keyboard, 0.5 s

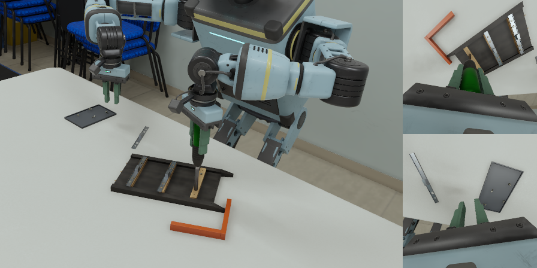R -247 613 1251, 0 100 0, -98 0 19, 22. L 36 543 883, 1 100 0, -53 1 85, 31. Base. Camera 1461, 4 50 87, 100 -8 0

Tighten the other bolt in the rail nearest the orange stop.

L> r4 x31
